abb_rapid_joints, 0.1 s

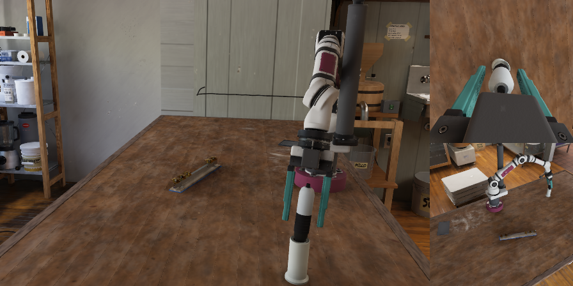R joints -78 49 69 -17 50 -10, 135 572 133, 11 31 -94, 97 -23 3, 56. Camera 251 1308 470, 8 -96 -25, -100 -9 2
MoveAbsJ [-77.8,48.9,68.5,-16.5,50.2,-10.3], vmax, fine, tool0;
g_MoveTo 55.5;

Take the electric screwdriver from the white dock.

MoveAbsJ [-77.9,50.3,67.9,-16.2,48.9,-9.8], vmax, fine, tool0;
